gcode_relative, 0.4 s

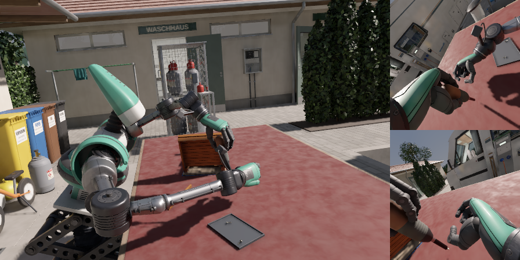R 633 -236 92, 4 92 -40, 99 2 15, 12, tips 17 28 106, 17 66 107, 6 43 74, -10 40 66, -21 39 59. L 566 -195 176, 15 3 -99, -76 65 -10, 25, tips 15 -26 124, 20 -65 125, 4 -66 125, -13 -59 121, -27 -61 109. Base. Camera 359 -1144 481, 12 97 -22, 99 -14 -9

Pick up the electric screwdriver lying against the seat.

T1 G91 G1 X0.0 Y0.0 Z0.0 A0.0 B0.0 C0.0 S6.2
T1 M100 (thumb) 0.0 -0.1 -0.9
T1 M100 (index) 0.2 -2.1 0.1
T2 G91 G1 X9.9 Y13.5 Z16.1 A-5.9 B2.1 C-3.1 S10.4
